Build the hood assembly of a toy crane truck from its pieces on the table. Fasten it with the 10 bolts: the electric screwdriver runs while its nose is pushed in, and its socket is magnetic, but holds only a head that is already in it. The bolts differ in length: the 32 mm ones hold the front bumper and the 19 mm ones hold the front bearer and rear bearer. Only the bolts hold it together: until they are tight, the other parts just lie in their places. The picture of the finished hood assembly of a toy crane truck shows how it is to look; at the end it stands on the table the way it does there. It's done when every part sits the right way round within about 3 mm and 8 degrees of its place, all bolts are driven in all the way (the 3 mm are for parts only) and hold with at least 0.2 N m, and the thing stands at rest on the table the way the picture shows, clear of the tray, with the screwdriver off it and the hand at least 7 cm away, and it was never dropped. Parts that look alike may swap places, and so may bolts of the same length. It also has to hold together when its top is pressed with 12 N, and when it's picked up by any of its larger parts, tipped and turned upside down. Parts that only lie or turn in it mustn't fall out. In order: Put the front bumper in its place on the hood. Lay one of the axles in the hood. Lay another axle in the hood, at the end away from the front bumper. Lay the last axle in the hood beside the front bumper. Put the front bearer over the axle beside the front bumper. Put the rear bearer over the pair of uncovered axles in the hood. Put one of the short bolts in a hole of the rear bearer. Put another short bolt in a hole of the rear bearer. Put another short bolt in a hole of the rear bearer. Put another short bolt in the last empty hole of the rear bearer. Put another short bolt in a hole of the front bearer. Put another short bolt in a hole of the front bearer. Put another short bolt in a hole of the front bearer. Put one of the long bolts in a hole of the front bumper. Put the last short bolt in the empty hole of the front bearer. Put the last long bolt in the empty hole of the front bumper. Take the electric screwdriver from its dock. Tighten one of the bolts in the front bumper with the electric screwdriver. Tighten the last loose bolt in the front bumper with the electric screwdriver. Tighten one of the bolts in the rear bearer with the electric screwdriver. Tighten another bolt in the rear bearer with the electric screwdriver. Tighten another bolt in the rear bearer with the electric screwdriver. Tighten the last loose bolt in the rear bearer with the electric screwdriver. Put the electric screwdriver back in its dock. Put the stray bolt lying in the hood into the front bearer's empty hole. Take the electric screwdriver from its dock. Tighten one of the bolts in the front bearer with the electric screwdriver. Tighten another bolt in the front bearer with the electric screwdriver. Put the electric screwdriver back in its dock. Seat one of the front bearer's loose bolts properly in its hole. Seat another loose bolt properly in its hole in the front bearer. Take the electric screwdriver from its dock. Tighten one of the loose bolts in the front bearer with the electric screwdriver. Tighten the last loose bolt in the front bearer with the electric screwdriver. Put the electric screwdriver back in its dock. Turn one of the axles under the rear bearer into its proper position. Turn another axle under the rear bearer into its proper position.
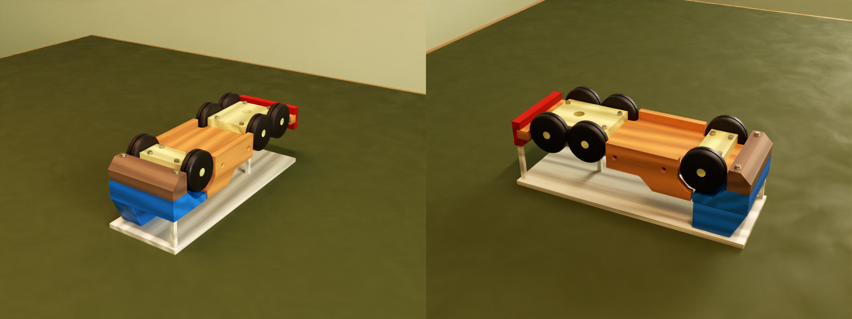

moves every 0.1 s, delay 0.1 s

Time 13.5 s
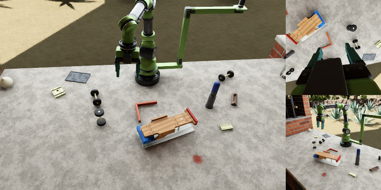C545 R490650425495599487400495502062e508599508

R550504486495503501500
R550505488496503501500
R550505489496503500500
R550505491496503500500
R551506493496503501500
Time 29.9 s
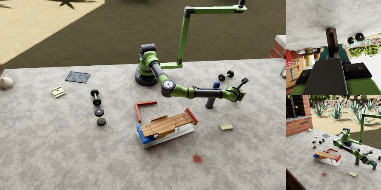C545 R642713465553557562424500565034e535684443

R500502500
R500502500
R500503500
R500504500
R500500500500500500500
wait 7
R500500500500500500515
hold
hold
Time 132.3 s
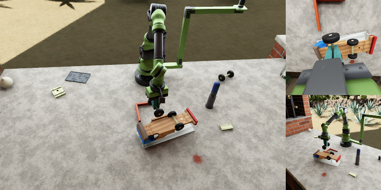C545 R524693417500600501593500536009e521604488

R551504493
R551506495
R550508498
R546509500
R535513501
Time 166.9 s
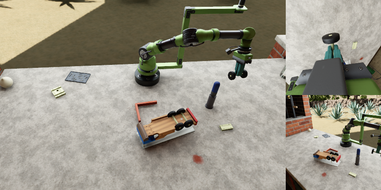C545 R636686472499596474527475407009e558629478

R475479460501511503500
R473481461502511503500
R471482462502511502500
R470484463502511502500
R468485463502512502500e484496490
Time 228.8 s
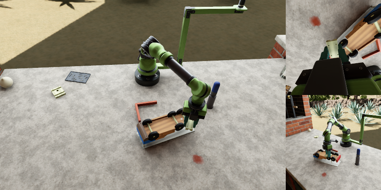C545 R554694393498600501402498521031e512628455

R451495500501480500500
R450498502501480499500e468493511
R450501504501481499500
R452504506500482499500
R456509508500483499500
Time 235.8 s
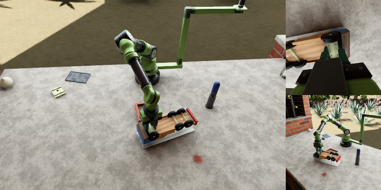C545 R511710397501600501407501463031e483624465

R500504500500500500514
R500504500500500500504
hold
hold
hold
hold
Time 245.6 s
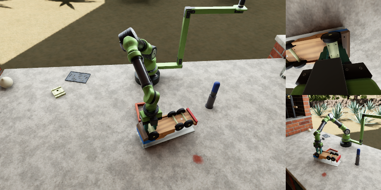C545 R511709398501600501407501463035e485623465

R492477502499504502500
R481481506498510504500
R467488510496513504500
R456493513495513504540
R450497516496513504540e489487526
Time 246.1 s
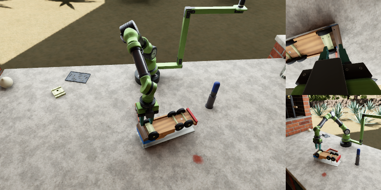C545 R504699400496600497403496475035e486616472

R450498517496512504540
R450499517496511504540
R451499518496511504540e501489522
R451500520496511503533e508488519
R451499520496510503500e512489516
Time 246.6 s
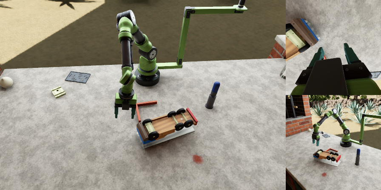C545 R474698410487599490401487499075e484609487

R452499521495510503500
R453500522495510503500e508493512
R452501524496510503500e508494509
R454501524496509502500e505496507
R453502525495510502500e502498505
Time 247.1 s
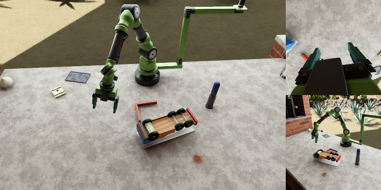C545 R451698420481597485403483517094e487605493

R453501525495510502500
R454502526495509502500e497500502
R454503527495509502500
R456504527495509502500e494502500
R455504529495509502500e493503498
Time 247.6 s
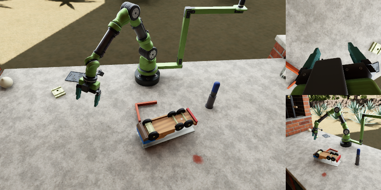C545 R424700436474594480409483537094e485605495

R457504528495509502500e492504497
R456504530494509502500e488506497
R457505530494509502500e486507497
R458505531494509502500e484508497
R459506531494509502500e481510498
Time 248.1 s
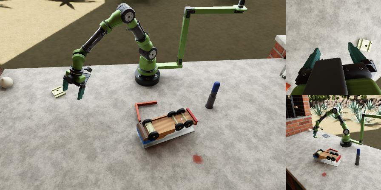C545 R401702451468591475417485553094e478609493

R459507531494510501500e479512498
R460509531493510501500e477514498
R461510532492510501500e476515498
R463512533492510502500e476517499
R465515531492510502500e475520497
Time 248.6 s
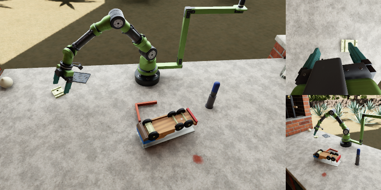C545 R381706467462588470427491567094e468615493

R472517526492509501500e478521494
R479517519493508501500e482519493
R487515511495506501500
R494511505497504500500e493509496
R498506502498502500500
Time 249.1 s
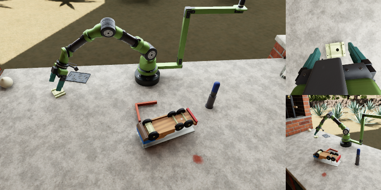C545 R367715479455583465439500579094e457625490

hold
hold
hold
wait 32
R500503499
R501507499e499505493
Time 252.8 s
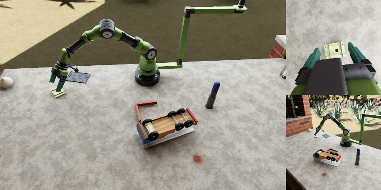C545 R367716479455582465439501579094e457626490

R501513499e497510489
R501518499e495513488
R500520500e494514489
R500518500e495514489
R500513500
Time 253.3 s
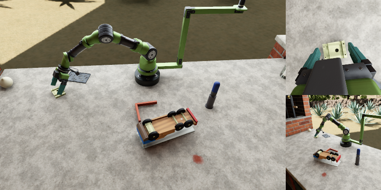C545 R367724479455582465439501579094e454632484

R500508500e498508493
R500504500
hold
hold
R500500501500500500460
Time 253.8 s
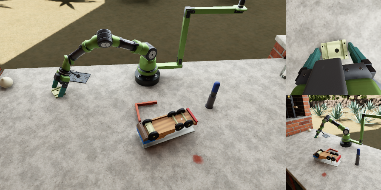C545 R367727479455582465439501579094e454634482

R500500500500500500460
R500500500500500500460
R500500500500500500460
R500500500500500500490
R500500500500500500490
R500500500500500500490
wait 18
R500498500
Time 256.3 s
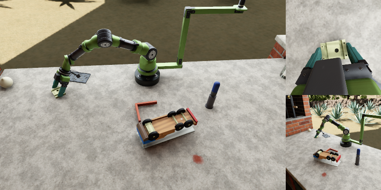C545 R367727479455582465439501579083e454634482

R500495500e503500496
R501489499499501499500
R504482497495505495500e508497492
R509478494490510491500e510497488
R517480489485516486500
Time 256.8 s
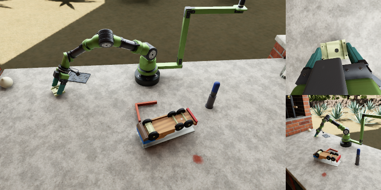C545 R369720478458582462446511583083e457633479

R524484485482520482500
R530487483482521480500
R533490482482520479500
R535492481483520479500
R536494480484520478500
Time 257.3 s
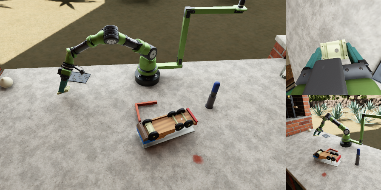C545 R385714469470581449491551586083e465626478

R537496480484520477500
R537497481485520476500
R538498481486519476500
R538499482487518475500
R538500483487518474500
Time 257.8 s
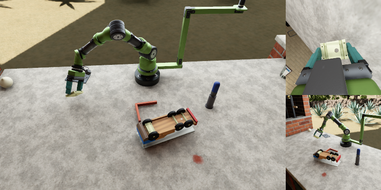C545 R405712459483575436545563563083e473620478

R537501484488518473500
R537502485489518473500
R536504486490517473500
R535505486490517472500
R532507487491516471500
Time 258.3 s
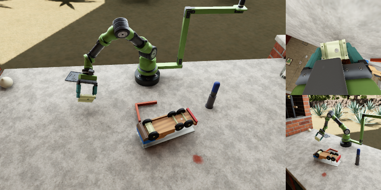C545 R423713451495567426585542533083e476618477

R527510490492515471500
R521513493494513474500
R514516495495509481500
R507516498497505488500
R502513499
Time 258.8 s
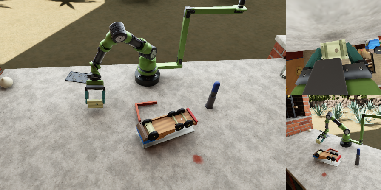C545 R435721447505557418600501507083e471623474

R501509500500501499500
hold
R500501500
hold
hold
hold
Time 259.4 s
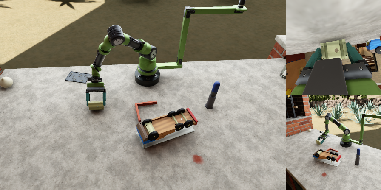C545 R435723447505557418600500506083e470625473

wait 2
R500501500
R500502500
R500502500
R500502500
R500502500
hold
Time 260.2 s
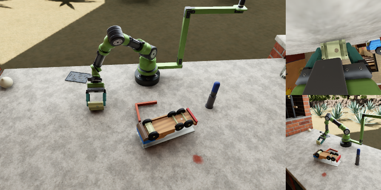C545 R435724447505557418600500506083e469626473

R500502500
hold
R500500500
hold
hold
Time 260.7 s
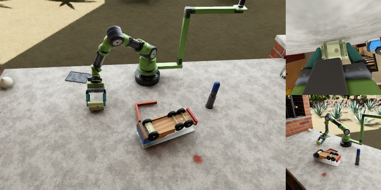C545 R435724447505557418600500506083e469626473

hold
hold
hold
hold
R500500500500500500514
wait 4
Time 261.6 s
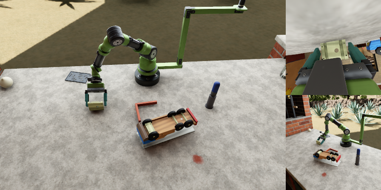C545 R435724447505557418600500506094e469626473

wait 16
R500498500
R500494500
R500488500
R500481500
R500476500502500500500
R500473500506500500500
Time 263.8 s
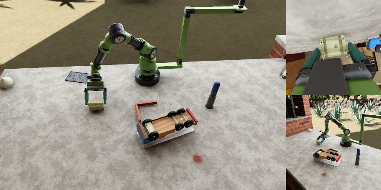C545 R435719447505557418600500506094e472622475

R500475500515499501500
R500480499525499502500
R499486498530500502500
R499491497532501502500e541498486
R499494497532501503500
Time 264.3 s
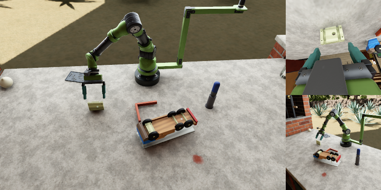C545 R435707446504584446600500507094e496611475

R500496497533500503500
R500498498533500503500
R500500498533501502500
R500502498532501502500e512538463
R501504498532500502500
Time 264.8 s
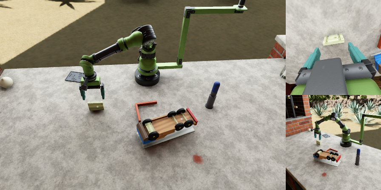C545 R435706445499600504600500507094e508625457

R501505498532499502500
R500506498532500502500
R500508499530500502500
R500510500526500502500
R500510501519500502500
